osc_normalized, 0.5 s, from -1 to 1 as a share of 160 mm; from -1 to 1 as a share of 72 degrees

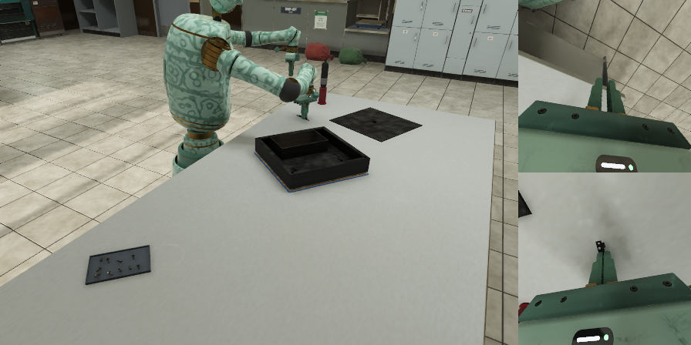R 510 -95 774, 0 0 -100, -87 -50 0, 1. L 526 324 872, 0 0 -100, 42 91 0, 10. Base. Camera 85 -1697 1407, 11 86 -50, 99 -13 0

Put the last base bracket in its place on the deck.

[-0.002, 0.001, 0.079, 0.000, 0.000, 0.000, 1.00, 0.000, 0.000, 0.000, 0.000, 0.000, 0.000, 0.82, 0.000, 0.000, 0.000]
